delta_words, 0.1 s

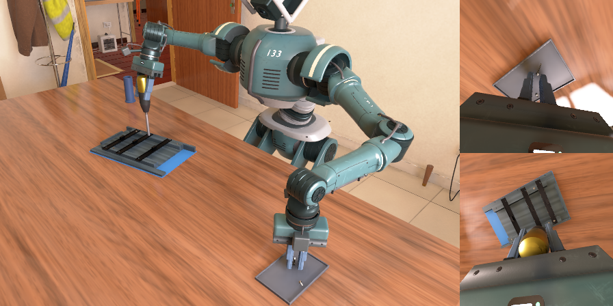R -289 467 1203, -22 94 -26, -75 1 66, 37. L 158 628 605, 0 100 0, 100 0 -10, 14. Base. Camera 647, 1 50 87, 100 -2 0

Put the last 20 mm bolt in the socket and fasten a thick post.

R down 6 tipaway 0 close 37 L up 5 away 1 ccw 14 close 5 B500500500
